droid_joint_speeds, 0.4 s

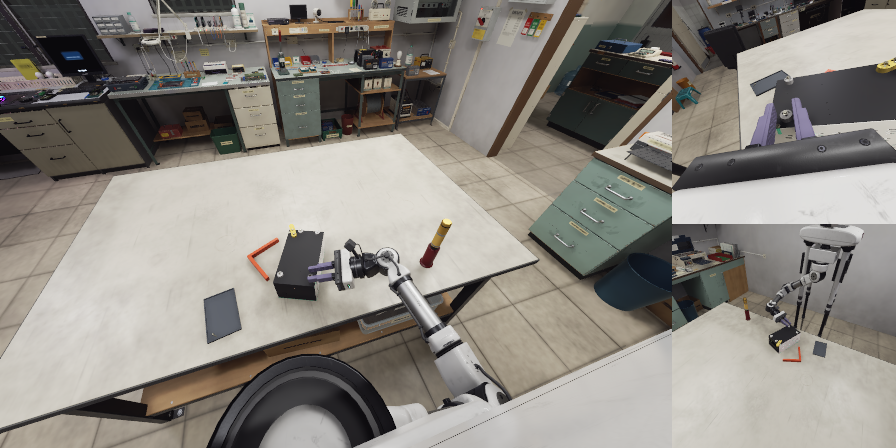R joints 106 55 -103 109 -53 69 -84, 612 -63 118, 26 94 -24, 96 -26 0, 23. Torso joints 684. Base. Head -17 47. Camera 247 -23 716, 66 -20 -73, -29 -96 0

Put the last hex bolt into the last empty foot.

[0.00, 0.01, 0.01, 0.02, 0.01, 0.00, 0.02, 0.79, 0.000, 0.000, 0.000, 0.000, 0.00, 0.00]
